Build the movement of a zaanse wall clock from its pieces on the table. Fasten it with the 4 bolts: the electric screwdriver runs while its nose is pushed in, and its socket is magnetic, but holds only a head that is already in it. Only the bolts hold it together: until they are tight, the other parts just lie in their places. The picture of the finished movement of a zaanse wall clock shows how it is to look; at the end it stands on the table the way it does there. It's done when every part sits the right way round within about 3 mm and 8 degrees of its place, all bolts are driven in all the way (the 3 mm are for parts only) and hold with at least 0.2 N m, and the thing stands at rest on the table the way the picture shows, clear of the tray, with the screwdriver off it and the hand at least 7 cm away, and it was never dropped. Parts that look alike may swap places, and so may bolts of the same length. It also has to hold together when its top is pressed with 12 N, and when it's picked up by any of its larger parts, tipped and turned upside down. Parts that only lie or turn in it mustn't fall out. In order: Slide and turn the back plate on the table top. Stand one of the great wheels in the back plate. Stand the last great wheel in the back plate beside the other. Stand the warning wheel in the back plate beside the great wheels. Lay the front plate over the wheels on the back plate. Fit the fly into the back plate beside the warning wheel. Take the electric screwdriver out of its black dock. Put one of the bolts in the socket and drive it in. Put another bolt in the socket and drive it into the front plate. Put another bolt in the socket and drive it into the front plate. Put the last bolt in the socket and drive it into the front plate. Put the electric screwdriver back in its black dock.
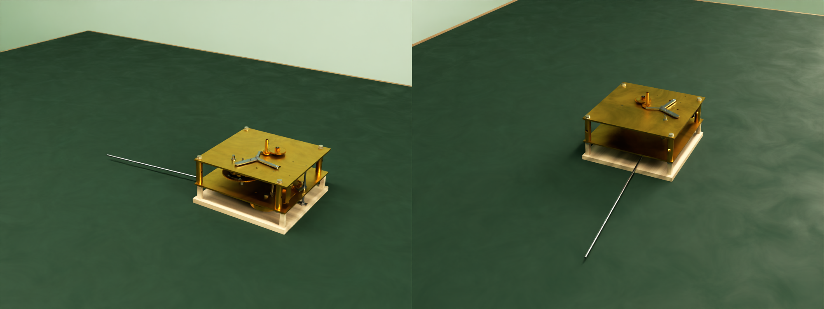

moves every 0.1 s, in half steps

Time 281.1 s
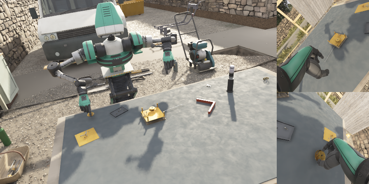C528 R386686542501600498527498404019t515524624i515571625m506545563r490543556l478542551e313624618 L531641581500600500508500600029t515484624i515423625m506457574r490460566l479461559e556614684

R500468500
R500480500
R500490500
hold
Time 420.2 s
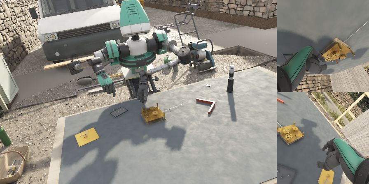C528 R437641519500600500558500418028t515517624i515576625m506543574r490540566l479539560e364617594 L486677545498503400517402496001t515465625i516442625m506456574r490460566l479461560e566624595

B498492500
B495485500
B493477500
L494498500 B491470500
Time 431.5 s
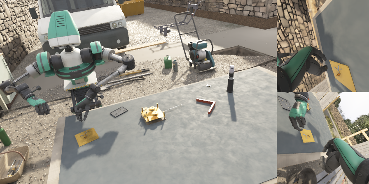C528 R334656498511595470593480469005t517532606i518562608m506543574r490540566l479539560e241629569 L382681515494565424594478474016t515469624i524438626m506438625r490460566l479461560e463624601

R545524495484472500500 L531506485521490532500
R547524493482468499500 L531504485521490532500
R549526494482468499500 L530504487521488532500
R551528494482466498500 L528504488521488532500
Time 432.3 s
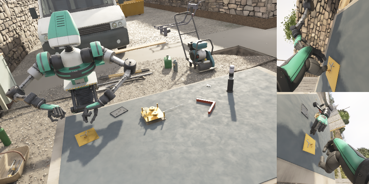C528 R355666495529585456595477519005t517532606i518562608m506543574r490540566l479539560e254641562 L393683510471576442595528489016t515469624i524438626m506438625r490460566l479461560e464636607

R547524493482466499500 L529504485521488532500e491520502
R547524493482466499500 L531506485521488532500
R547526493482466499500 L531506485521490532500
R550528492482468499500 L530508487521490532500e479540501
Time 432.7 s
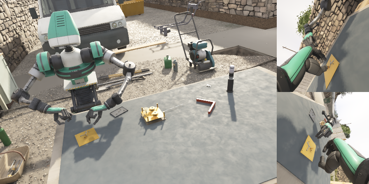C528 R365671494540579454588481544005t517532606i518562608m506543574r490540566l479539560e264646558 L399684507457576451586550502016t515469624i524438626m506438625r490460566l479461560e461640607

R550526490482468499500 L528506487521488532500e475548502
R548526489482468499500 L530508487523488533500e471548501
R548528489482466499500 L530506487521488532500e469542498
R550528492482466499500 L530508487521490530500e466538496
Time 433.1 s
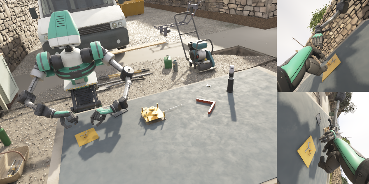C528 R376677491552573455574487566005t517532606i518562608m506543574r490540566l479539560e275649554 L405685505444571458572567518016t515469624i524438626m506438625r490460566l479461560e456649607

R550528492482466499500 L526510486520490528500
R547528493482468499500 L520512486516490525500e468526488
R543528494484472500500 L512514486514492520500
R538530497486476498500 L503516488511494515500
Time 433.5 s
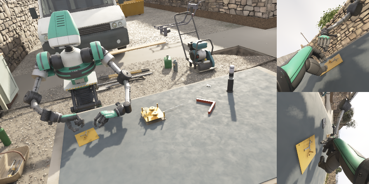C528 R386683490562568459558496581005t517532606i518562608m506543574r490540566l479539560e289649551 L408688502434565463558576530016t515469624i524438626m506438625r490460566l479461560e449655605

R530534497490480499500 L498516491e477514486
R519534497492486500500 L496516493501498502500
R511530499 L495512497
R502526500 L494506499500500500500
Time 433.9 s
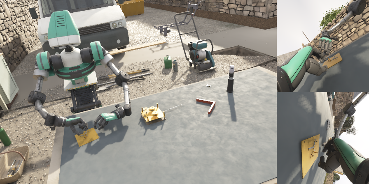C528 R390689490565565462551499586005t517532606i518562608m506543574r490540566l479539560e297649551 L407690501433564463556577531016t515469624i524438626m506438625r490460566l479461560e445657603

R500518502
R500510500
hold
R500500500
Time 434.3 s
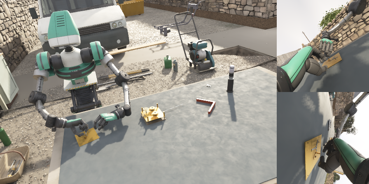C528 R390691490565565462551499586005t517532606i518562608m506543574r490540566l479539560e298650551 L407691501433564463556577531016t515469624i524438626m506438625r490460566l479461560e445657603

hold
L500498500
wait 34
R500504500
R502508500
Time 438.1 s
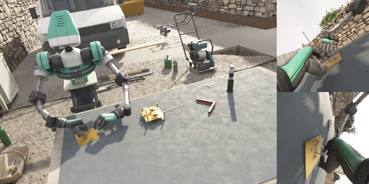C528 R390692490565566461551499586005t517532606i518562608m506543574r490540566l479539560e298650551 L407691501433564463556576531016t515469624i524438626m506438625r490460566l479461560e445657603

R502512500
R502514500498500500500
R500516502
R500514502
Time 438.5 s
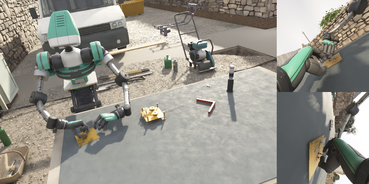C528 R390695490565565461551500586005t517532606i518562608m506543574r490540566l479539560e299651552 L407691501433564463556576531016t515469624i524438626m506438625r490460566l479461560e445657603

R500510502
hold
R500502500
Rt500501500i500499500
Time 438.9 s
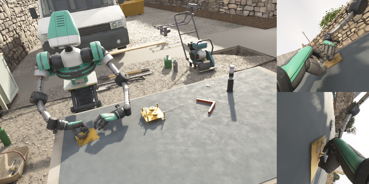C528 R390696490565565461551500586005t517532606i518562608m506543574r490540566l479539560e299651552 L407691501433564463556576531016t515469624i524438626m506438625r490460566l479461560e445657603

hold
Rt501508497i501493497m500500498r500500498l500500498
Rt502516492i503485492m500500497r500500497
Rt503521488i504482488m500500497l501500497
Rt502516491i502487492m500500497r500500497
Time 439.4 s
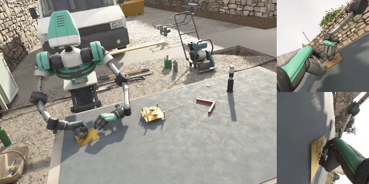C528 R390696490565565461552500586000t518539604i520556605m506543571r490540564l479539557e299651552 L407691501433564463556576531016t515469624i524438626m506438625r490460566l479461560e445657603

Rt501513493i501488494m500500497r500500497l501501497
Rt502517489i503484490m500500497
Rt502517488i503483488m500500497r500500497l500500498
Rt503519485i504481486m500500497l500500498
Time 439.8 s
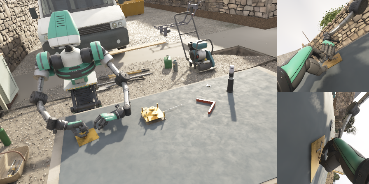C528 R390696490565565461552500586000t518540605i519556607m507543568r490540560l479540554e299651552 L407691501433564463556576531016t515469624i524438626m506438625r490460566l479461560e445657603

Rm500500497r500501497l500500498
Rt504522484i505479485m500500497l500501498
Rm500501498r499501498
Rr499501498l500501499
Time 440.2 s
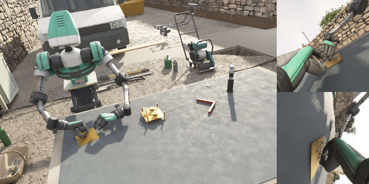C528 R389696490565565461551500586000t518539606i519555607m507544564r490541557l479541552e299651552 L407691501433564463556576531016t515469624i524438626m506438625r490460566l479461560e445657603

Rt504523483i505479484m500501499l500501499
Rm500501499r500501499
Rr500501499
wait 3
R502500500502500499500
R500496498503500495500
R500492498507500487500
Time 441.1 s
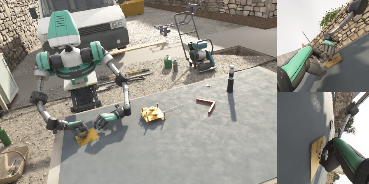C528 R389696490566565462551498586000t518539606i519555607m507545563r490543556l478542551e299651552 L407691501433564463556576531016t515469624i524438626m506438625r490460566l479461560e445657603

R499486498508500484500i505479483
R494484499509500482500
R494482499509500482500
R496486499508500485500
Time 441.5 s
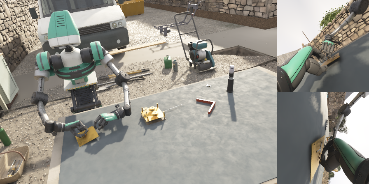C528 R389693490573559466550486585000t518540606i519555607m507545563r490543556l478542551e300652553 L407691501433564463556576531016t515469624i524438626m506438625r490460566l479461560e445657603

R498490500505500489500t503523482
hold
R500498500t503523481
hold
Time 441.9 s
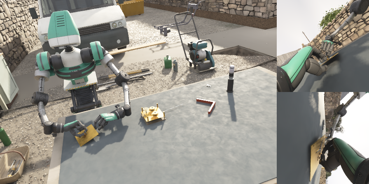C528 R389692490576556467550482585000t518539607i519555607m507545563r490543556l478542551e301653553 L407691501433564463556576531016t515469624i524438626m506438625r490460566l479461560e445657603

hold
hold
hold
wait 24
L496500501500498500500
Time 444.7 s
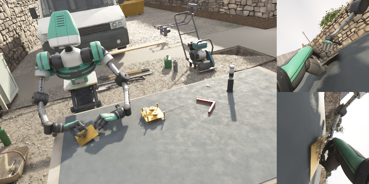C528 R389692489576556467550482585000t518539607i519555607m507545563r490543556l478542551e301652553 L407691501433564463556576532016t515469624i524438626m506438625r490460566l479461560e445657603

L489502501500494502500
L484504498500492502500
L479504495498492500500
L476500490498494500500
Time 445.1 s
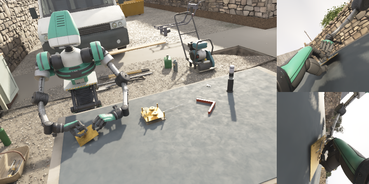C528 R389692490576556467550482585000t518539607i519555607m507545563r490543556l478542551e301652553 L403692500435564459554577534016t515469624i524438626m506438625r490460566l479461560e445659605

L476500490
L482500491
L487500493i500501500
Lt500499500m500501500
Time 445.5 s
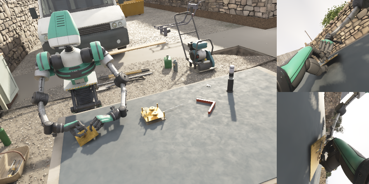C528 R389692489576556467550482585000t518539607i519555607m507545563r490543556l478542551e301652553 L400692498435564459554577534016t515469624i524438626m506438625r490460566l479461560e443659603

R500500502 L498498500
Lt500498500i500503500m500502500
Lt500497499i500503499m500502499
Lt501486496i499507498m500507497r500500498l500500498
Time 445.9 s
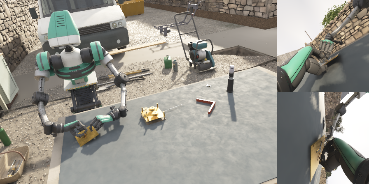C528 R389692490576556467550482585000t518539607i519555607m507545563r490543556l478542551e301653553 L400692498435564459554577534010t515466624i524442625m506440625r490460566l479461560e443659603

Lt503476491i498512496m499511495r500500497
Lt503475489i498512495m499512494r500500497l501500497
R500502500 Lt502481492i498509496m500508496r500500497
Rt502520485i504483487 Lt502484493i499507497m500507497r500500497l501499497
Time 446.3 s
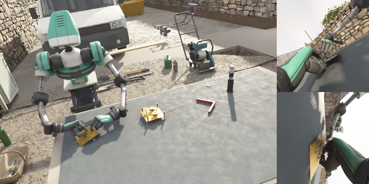C528 R389692490576556467550482585000t518539607i519555607m507545563r490543556l478542551e301652553 L400692498435564458554577534000t515460622i523446624m506445623r490460562l479461556e443659603

Rt501508495i502493496 Lt504475488i498511495m499511495r500500497
Rt500499500i500500501 Lt503476488m499510495r500500497l500500498
Ri500501500 Lt503476489i498511496m500510496r500500497l500500498
Rt500498500i499502500 Lt503478490i499509497m500509496l500500498
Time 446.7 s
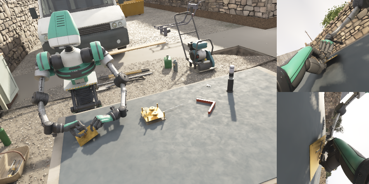C528 R389692490576556467550482585000t518539607i519556608m507545563r490543556l478542551e301652553 L400691498435563458553577534000t515459623i523446624m506445623r491460559l479460553e442659603

Rt500497500i499503500 Lt503480491r499499498l500499498
Lt502483493i499507497m500507497
Rt500498500m500499505r500498503l501498502 Lt501487495i498505498m500505498r500499499l500499499
Rt500498500i500502500m500498507r500498506l500498505 Lt502484494i498506498m500506498r500499499
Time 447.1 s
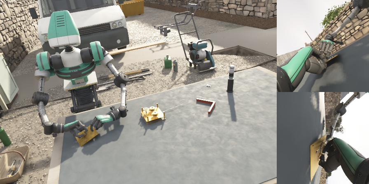C528 R389693490576556467550482585001t518536607i518558608m507544565r490541558l479540552e301652553 L400691498435563458553577534000t515460623i523446624m506445623r490459557l479459552e443659603

Rt500496500i500504500m500498508r500499505l501498505 Lt503471485i497513494m499512494r500498500
Rm500500506r500500503l500499502 Lt506462477i497518491m499517490r500498499
Rm500501504r500500502l500500502 Lt506462476
Rr500500502l500500502 Lt506462476i497519491m499519490
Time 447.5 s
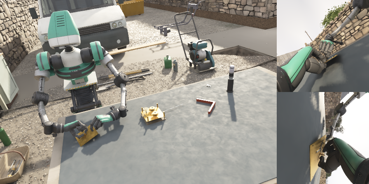C528 R389692490576556467550482585006t518532607i518562608m507544573r490541562l478539556e301652553 L400691498435563458553578534000t515459623i520447624m505445623r490457556l479459551e443659603

Rm500500502r500500502 Lm499519489
Rr500500502l500500502
R498494500r500500502 Lt505461475i496517491l500499499
R494488500r500500502l500500502
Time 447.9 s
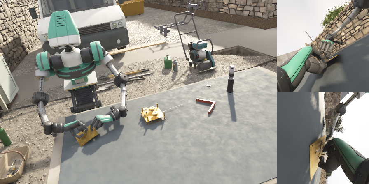C528 R389692489576556467550482585006t518532607i518562608m507543574r490541565l478539559e301652553 L400691498434563458553578534000t516459623i523448624m507446624r490457556l478458551e442659603

R490480499e481496495
R487474501
R484460504
R479448509
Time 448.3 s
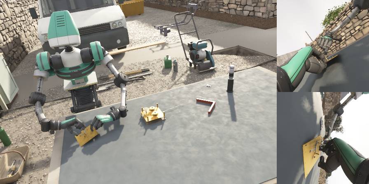C528 R386685490576556467550482585006t518532607i518562608m507543574r490541566l478539560e296652552 L400691498434563458553578534000t516459623i522447624m507446624r490457556l478458551e442660603

R476436514
R473430518
R478438515
R483456510
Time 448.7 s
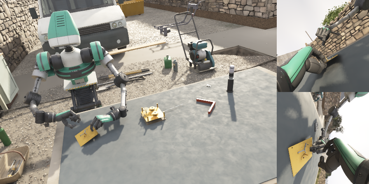C528 R381673493576556467550483585006t518532607i518562608m507543574r490541566l478539560e287652553 L400691498435563458553578534000t516459623i522447624m507446624r490457556l478458551e442660603

R492478506
R497492503
hold
hold
hold
hold
Li497517492
hold
hold
hold
hold
Lt504461475
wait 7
Lt503461476
hold
hold
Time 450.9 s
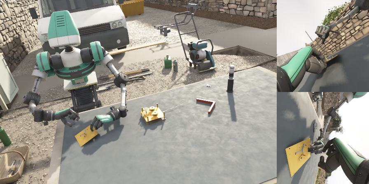C528 R381671494576556467550482585006t518532607i518562608m507543574r490541566l478539560e285652553 L400691498434563458553578534000t516459623i522447624m507446624r490457556l478458551e442660604

hold
Li497516492
hold
Li495514493
Lt504460475i492512494
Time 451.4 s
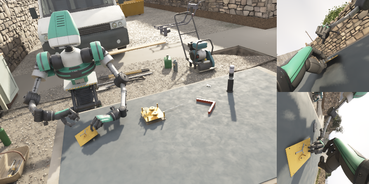C528 R381671494576556467550482585006t518532607i518562608m507543574r490541566l478539560e285652553 L400691498434563458553578534000t516460623i527448624m507446624r490457556l478458551e442660603

Li493514493
Li496516492
hold
Li494514493
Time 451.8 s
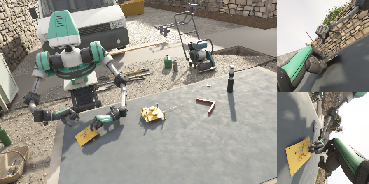C528 R381671494576556467550482585006t518532607i518562608m507543574r490541566l478539560e285652553 L400691498434563458553578534000t516460623i529448624m507446623r490457556l478458551e442660603

Lt504461475i491513494
hold
Lt505461475i494515492
R498498500502502500500 Lt503468482i499513494m498515491
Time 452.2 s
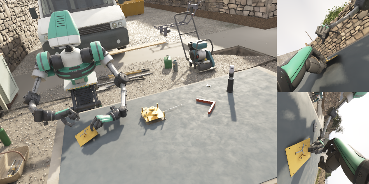C528 R381671494576556467550482585006t518532607i518562608m507543574r490541566l478539560e285652553 L400691498434563458553578534000t515459623i519448624m507446624r490457556l478458551e442660603

R494496500504504501500 Lt502474487i502510496m498512494
R485494502506510501500e474498504 Lt501478490i503507497m499510495
R476490504510516502500 Lt500481492i500504499m499508496
R467486506514522503500 L498496500503500497500t499483493i499502499m500506497
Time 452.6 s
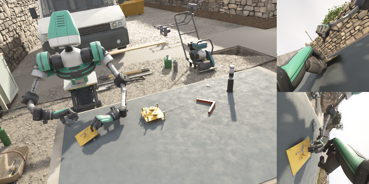C528 R378670494573558464556479581006t518532607i518562608m507543574r490541566l478539560e280651554 L400692498435563458553578534000t516460623i524448624m506446623r490457556l478458551e442660603

R459482506518526502500 L496490499503500495500t498485494i499502500
R455478507520530503500 L491478496507500489500t498486495i500501500m500505498
R455476505520532503500 L485468492510500484500t499487495
R455478505522532503500 L478454488514502479500t499488495m500504498
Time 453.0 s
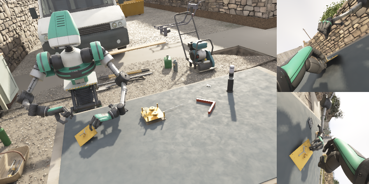C528 R369666495563565458571472564006t518532607i518562608m507543574r490541566l478539560e269651559 L399688497439569461558572537000t515460623i523446625m506446624r490457556l478458551e445657604

R453478507522532503500 L473446483515502473500
R453476507521534505500 L465440477518500470500e526434463
R452476509521534505500 L459442475518500470500m500503499
R453478507522534503500 L455450474520500470500t499490496
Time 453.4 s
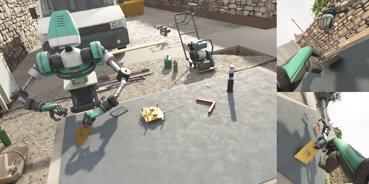C528 R359662496551574455585466540006t518532607i518562608m507543574r490541566l478539560e257646563 L393678493454584471571555545000t514459623i524446625m506446623r490457556l478458551e450645597

R453478507522534503500e448460520 L453458474520500470500i499503499m500504499
R453478507522532503500 L455466474520500468500t500490497
R453476505521532505500 L457476475519500468500
R453478505521534505500 L459482475519500468500i499504499
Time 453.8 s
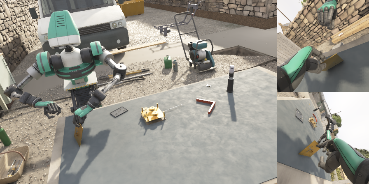C528 R349658497538582457593465514006t518532607i518562608m507543574r490541566l478539560e247638567 L384672488473595484580531551000t514458623i523446625m506446624r490457556l478458551e444632585

R453478507522534503500 L461488476519500468500m500505498e438440445
R453480507522534503500 L466492479518498470500i499505498
R454478503522532503500 L471494482515498475500
R454478503521532505500 L479496486511500482500
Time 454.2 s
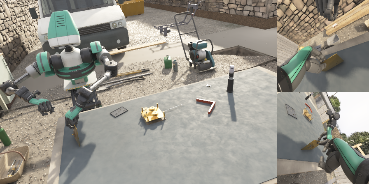C528 R339654498526589462594467487006t518532607i518562608m507543574r490541566l478539560e241631571 L378670484493600497584508553000t514458623i523446625m506446624r490457556l478458551e432622575

R452476502521534505500 L487498493507500487500t501490496
R451476504521534505500 L495498497504500493500
R451478504521534505500
R453478505521534505500
